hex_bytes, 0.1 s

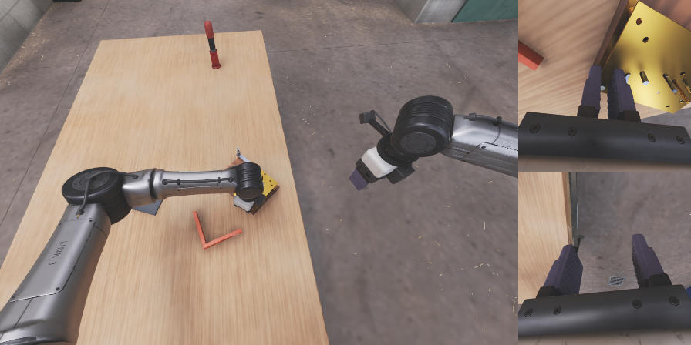R 261 427 218, 0 100 0, 90 0 43, 60. L -32 646 229, -3 100 1, 49 0 87, 12. Base. Head 2 62. Camera 703, 0 88 47, 100 0 0

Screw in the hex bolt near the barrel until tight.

8008008008008008005D17FD7E68058157FD57FDE3800800800800800
